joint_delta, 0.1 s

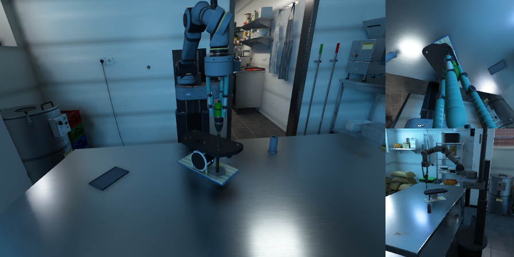R joints 11 -27 35 74 -24 84 -71, 622 84 304, -1 0 -100, 89 -46 -1, 35. Torso joints 813. Base. Camera 1292 -33 512, -93 2 -37, 4 100 -5

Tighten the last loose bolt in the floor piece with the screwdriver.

R501498498504501498502465
